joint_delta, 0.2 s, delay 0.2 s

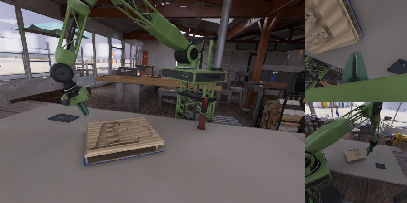R joints -5 61 100 0 42 -65, 775 69 84, -40 -4 -92, 86 -35 -36, 6. Torso joints 816. Base. Camera 883 874 379, -51 -82 -26, -85 52 5

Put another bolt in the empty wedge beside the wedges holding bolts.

R469480566667403247494
